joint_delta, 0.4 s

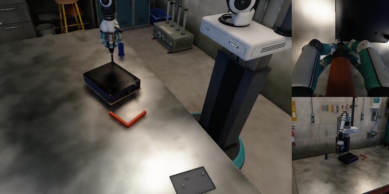R joints 37 51 82 -1 46 -2, 558 -376 193, 0 -2 -100, 83 -56 1, 30, tips 0 -22 146, 22 -6 146, 14 19 146, -13 20 147, -22 -6 146. Torso joints 791. Base. Camera 874 729 773, -34 -68 -65, -90 43 2

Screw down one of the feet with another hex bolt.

R500502499500500500485t497518490i473511482m477477479r525474476l531511479 B500500500
